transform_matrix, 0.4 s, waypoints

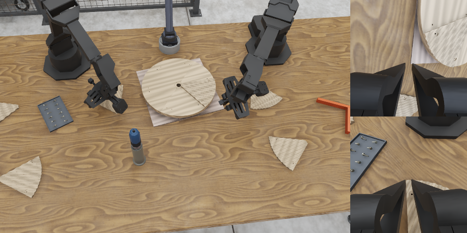R 289 -343 799, -39 -51 -76, -80 61 0, 9. L 427 172 854, -31 -10 -94, -92 -21 33, 10. Camera 1031 -111 1744, -54 8 -84, 11 99 2
right matrix: -0.464 -0.795 -0.391 0.289 -0.606 0.607 -0.514 -0.343 0.646 -0.002 -0.763 0.799; gripper: 0.009
left matrix: 0.228 -0.922 -0.314 0.427 -0.973 -0.207 -0.099 0.172 0.026 0.329 -0.944 0.854; gripper: 0.010

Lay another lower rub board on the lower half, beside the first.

right matrix: -0.464 -0.795 -0.390 0.289 -0.607 0.607 -0.514 -0.343 0.645 -0.002 -0.764 0.799
left matrix: 0.408 -0.908 -0.091 0.523 -0.838 -0.334 -0.431 0.227 0.362 0.252 -0.898 0.846
